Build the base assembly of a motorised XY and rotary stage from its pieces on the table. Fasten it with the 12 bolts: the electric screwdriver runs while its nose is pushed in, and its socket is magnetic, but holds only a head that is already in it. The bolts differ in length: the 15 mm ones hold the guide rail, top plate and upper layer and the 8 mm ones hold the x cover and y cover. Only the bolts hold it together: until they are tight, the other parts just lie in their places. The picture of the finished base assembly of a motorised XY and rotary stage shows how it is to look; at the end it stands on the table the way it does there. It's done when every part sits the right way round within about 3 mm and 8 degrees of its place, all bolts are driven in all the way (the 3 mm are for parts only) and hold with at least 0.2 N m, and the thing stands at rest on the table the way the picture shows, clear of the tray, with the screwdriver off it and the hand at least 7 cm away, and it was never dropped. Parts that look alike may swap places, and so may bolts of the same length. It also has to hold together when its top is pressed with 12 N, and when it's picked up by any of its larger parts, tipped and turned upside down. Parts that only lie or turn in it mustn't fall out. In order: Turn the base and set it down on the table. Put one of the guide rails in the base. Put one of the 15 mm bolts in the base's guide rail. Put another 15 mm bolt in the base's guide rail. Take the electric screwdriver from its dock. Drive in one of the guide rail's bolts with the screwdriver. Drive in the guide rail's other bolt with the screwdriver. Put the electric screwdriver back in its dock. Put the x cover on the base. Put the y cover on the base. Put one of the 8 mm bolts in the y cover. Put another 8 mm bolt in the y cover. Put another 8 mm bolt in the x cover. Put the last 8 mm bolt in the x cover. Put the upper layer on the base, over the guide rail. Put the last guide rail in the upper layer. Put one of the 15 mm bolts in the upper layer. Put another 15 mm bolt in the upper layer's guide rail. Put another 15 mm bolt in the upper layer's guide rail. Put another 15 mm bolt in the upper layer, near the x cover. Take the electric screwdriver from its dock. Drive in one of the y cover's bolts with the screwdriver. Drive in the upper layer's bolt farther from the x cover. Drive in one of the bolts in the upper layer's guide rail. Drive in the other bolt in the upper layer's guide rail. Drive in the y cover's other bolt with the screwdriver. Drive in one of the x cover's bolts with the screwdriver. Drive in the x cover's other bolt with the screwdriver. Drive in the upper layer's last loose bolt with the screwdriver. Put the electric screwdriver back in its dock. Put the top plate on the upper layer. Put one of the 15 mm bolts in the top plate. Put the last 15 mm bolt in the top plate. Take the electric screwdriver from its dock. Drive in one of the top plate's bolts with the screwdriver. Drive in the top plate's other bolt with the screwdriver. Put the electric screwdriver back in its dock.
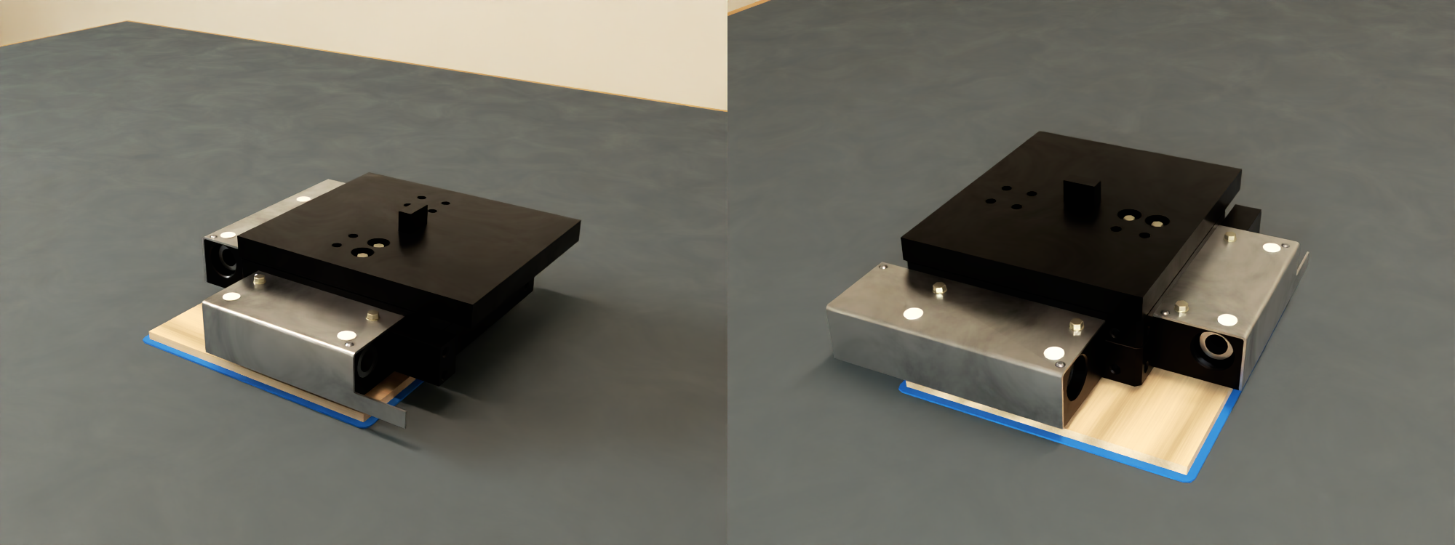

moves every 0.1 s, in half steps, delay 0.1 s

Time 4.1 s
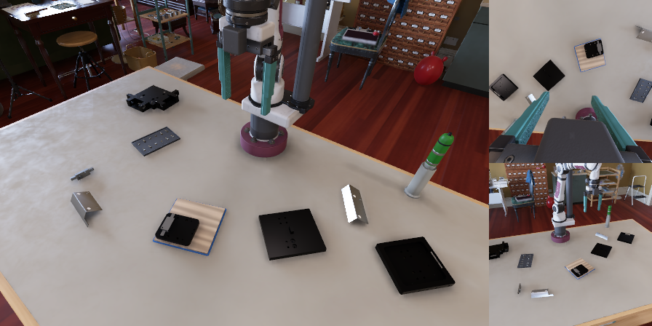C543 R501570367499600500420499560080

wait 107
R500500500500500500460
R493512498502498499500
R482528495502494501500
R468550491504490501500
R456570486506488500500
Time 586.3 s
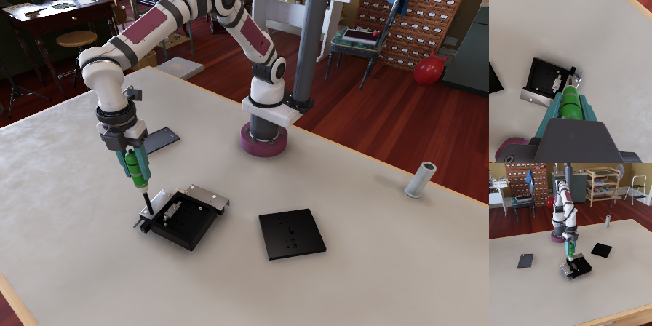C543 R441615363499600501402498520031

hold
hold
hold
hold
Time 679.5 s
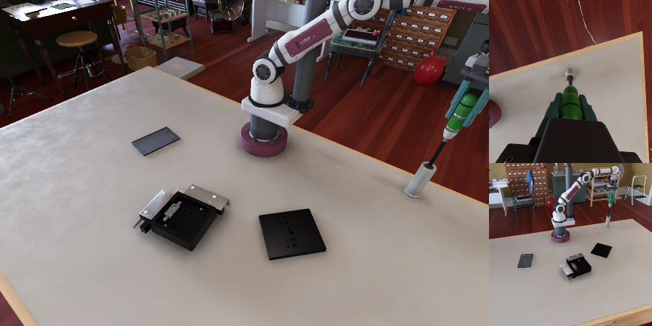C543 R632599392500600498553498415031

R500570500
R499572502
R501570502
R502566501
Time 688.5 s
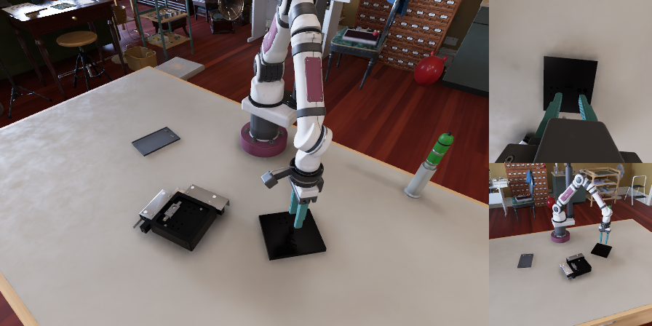C543 R534644354500600498517498401032

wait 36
R499514502
R497532505
R497544505
R498546507
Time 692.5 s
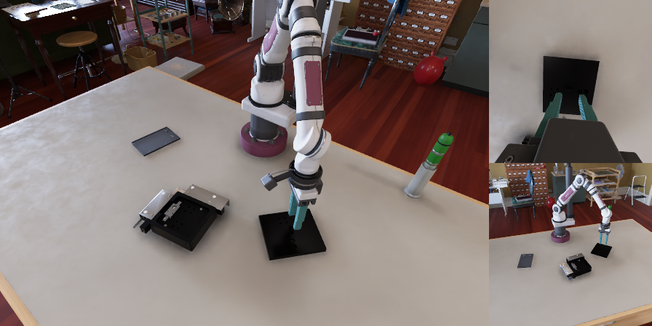C543 R533650355500600499517499401032

R500538506500500500500
R501526502
R500520500
R499518498
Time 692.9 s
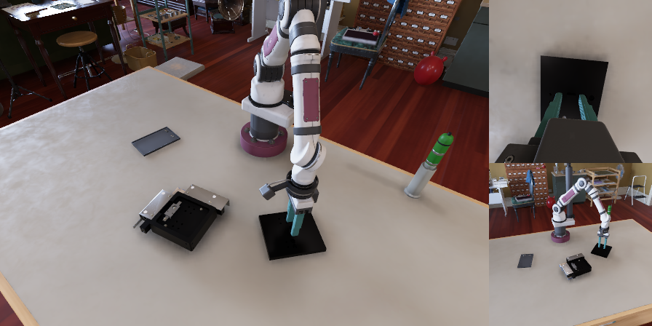C543 R533656356500600499517499401032

R499512498
hold
hold
R500500500500500500468
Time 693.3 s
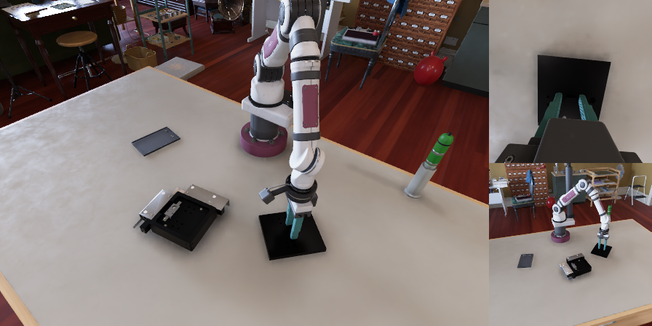C543 R533658355500600499517499401032

hold
hold
hold
hold
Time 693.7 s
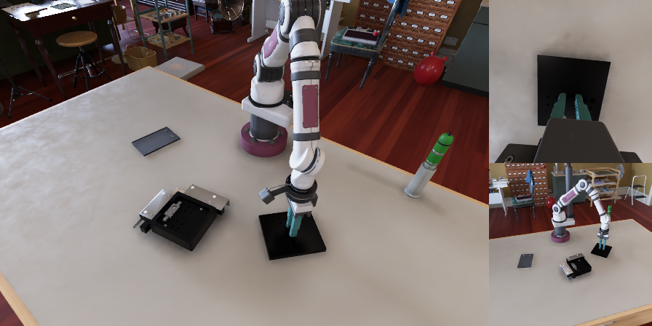C543 R533658355500600499517499401018

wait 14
R500488500
R501472502
R493450498500508500500
R478430496500520500500
R458436494500534500500
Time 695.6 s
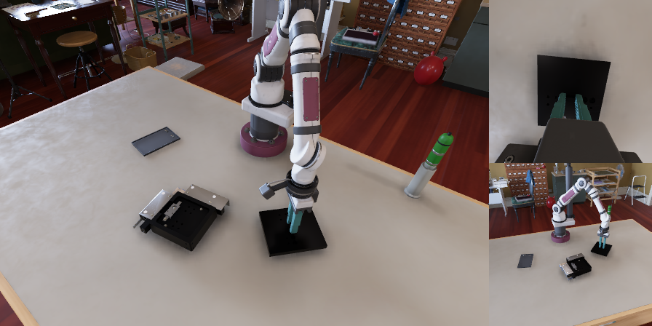C543 R532651355500600499513499401018

R441460493500548500500
R433478491500554500500
R431486492500556500500
R431488494501556502500
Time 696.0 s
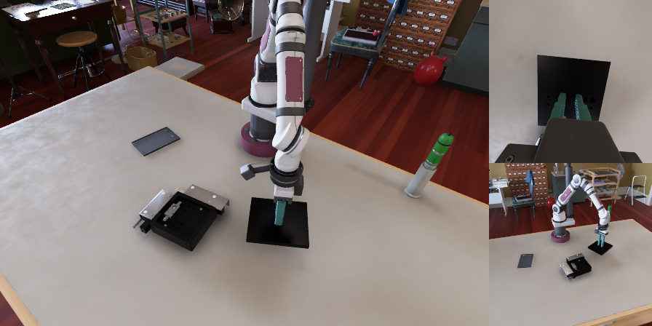C543 R520644354500600499478499402018

R429490493499558502500
R427490493498558501500
R429490495500556500500
R429490495501556502500
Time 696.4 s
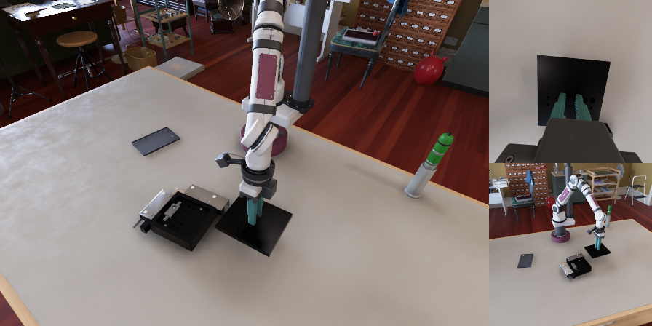C543 R504642353500600499440499420018

R427490493501556502500
R429490493500556500500
R431488494500558500500
R431490492499558502500
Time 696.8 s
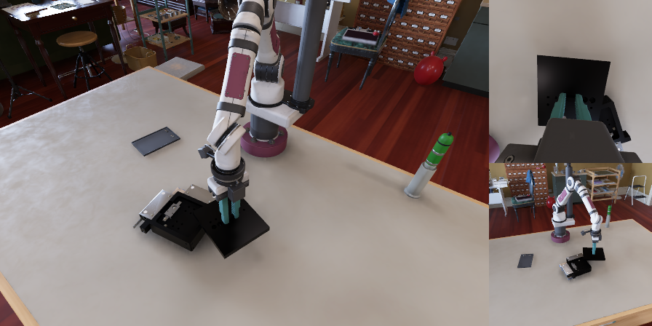C543 R489641352500600500412500452018

R431490492499556502500
R431490492500556500500
R429490493500556500500
R427490495499556502500
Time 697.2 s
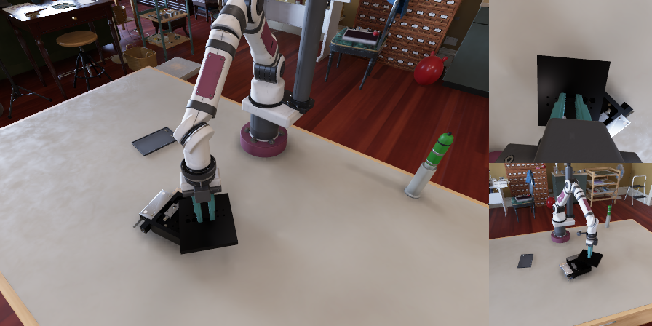C543 R474639351500600500400500492018

R429490495499556502500
R434492495501554502500
R438494494501550502500
R455506495498538501500
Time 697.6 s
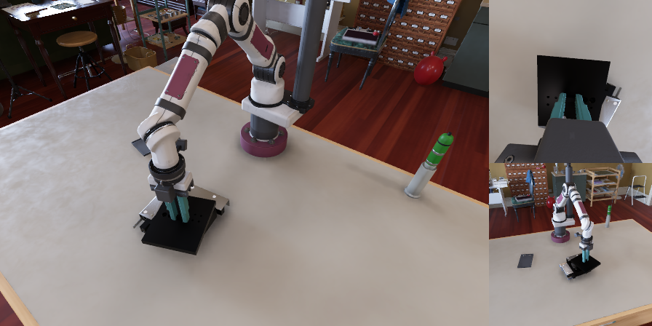C543 R460638351500600501406499533018

R477522494498520501500
R493526496
R498516499500502500500
R500506500
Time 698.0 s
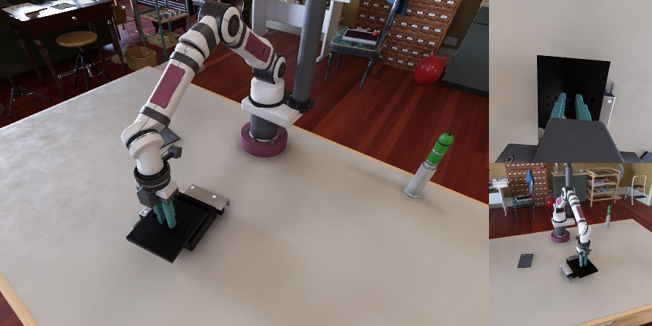C543 R455643350500600500411500546018

hold
hold
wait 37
R501496502
R503496510
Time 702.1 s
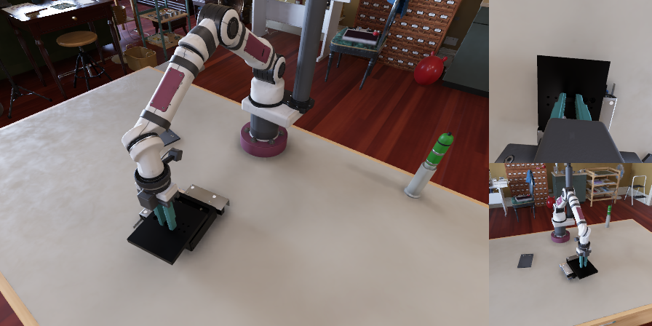C543 R455644350500600500411500546018

R507496517
R511494522
R513494523
R513496523
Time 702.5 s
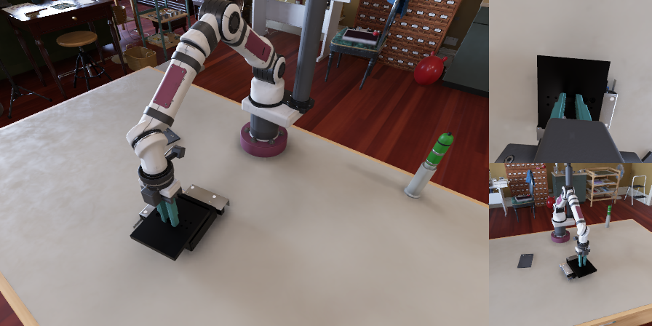C543 R457644354500600500411500546018

R511498524
R510498524500502500500
R508498520
R505502511
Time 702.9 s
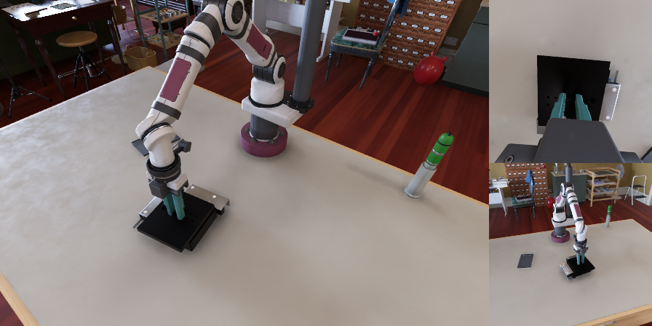C543 R460644359500600500412500547018

R501504504
R501504502
hold
R500496500
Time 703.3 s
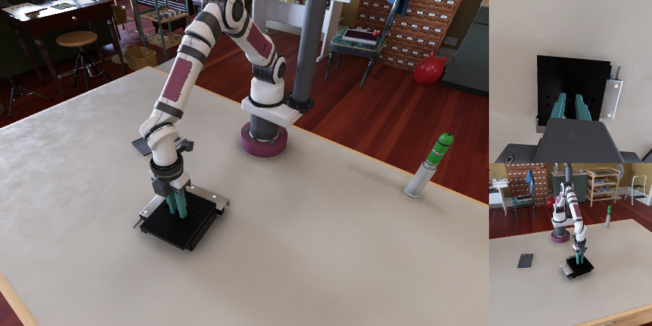C543 R460646360500600500412500547018

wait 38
R500498500
R500500500
hold
hold
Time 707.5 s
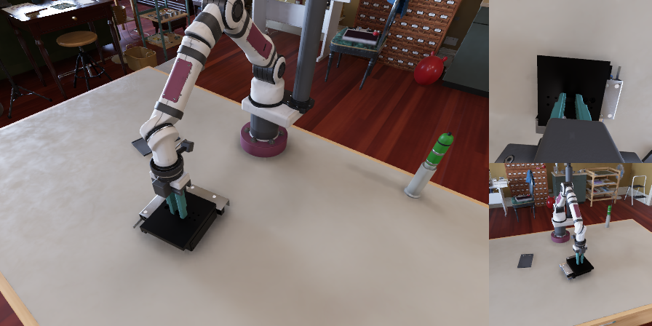C543 R460646360500600500412500547018

R500498500
hold
R500498500
R500498500
hold
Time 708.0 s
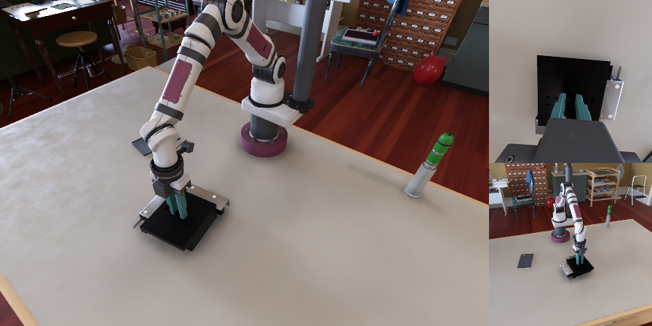C543 R460646360500600500412500547018

R500498500
hold
R500498500
hold
